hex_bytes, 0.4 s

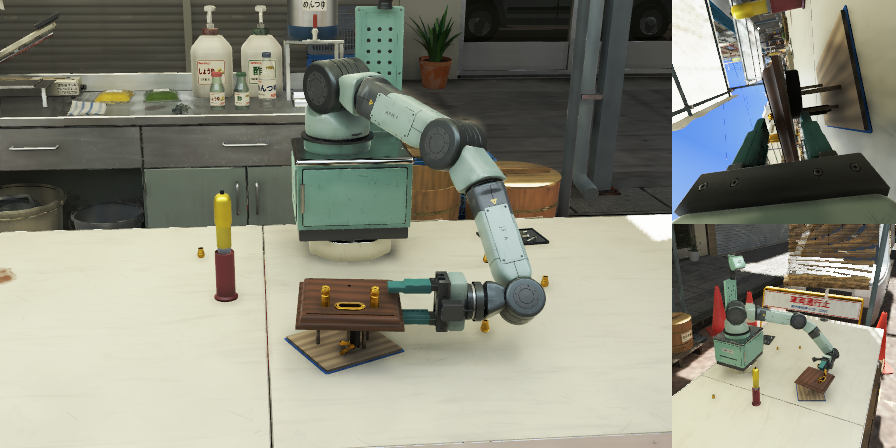R 104 613 1339, -100 -1 -3, -1 100 2, 46. Camera 707, 0 33 94, 100 -1 0

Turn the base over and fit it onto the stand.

7FD80488C800800800836
